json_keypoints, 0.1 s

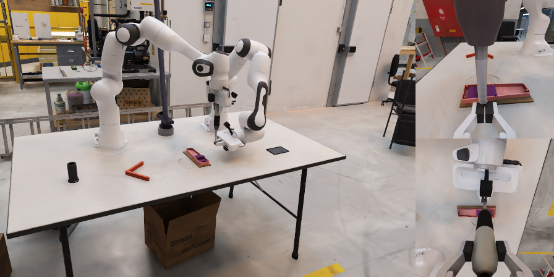R 458 106 286, 0 0 -100, 100 0 0, 30. L 456 115 93, -8 -99 -13, -100 8 0, 2. Camera 1811 -701 746, -81 45 -37, 47 88 5
{"right": {"points": [457.4, 105.9, 405.9, 432.5, 106.0, 285.9, 482.8, 106.1, 286.0]}, "left": {"points": [465.3, 233.5, 108.4, 445.0, 115.8, 92.9, 466.8, 114.0, 92.9]}}

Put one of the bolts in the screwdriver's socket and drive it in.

{"right": {"points": [456.7, 105.7, 402.9, 436.5, 105.9, 282.9, 476.8, 106.0, 282.9]}, "left": {"points": [465.5, 234.2, 102.6, 446.1, 115.7, 94.4, 466.0, 114.1, 94.4]}}
